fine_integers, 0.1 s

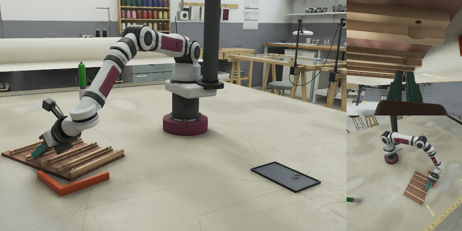R 530 118 36, 42 -71 -57, 86 50 0, 6. Camera 574 1058 379, -43 -87 -26, -90 44 0
52950,11843,3564,11111,19384,-5862,600

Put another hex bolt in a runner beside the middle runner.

53192,11461,3516,11109,19387,-5861,0
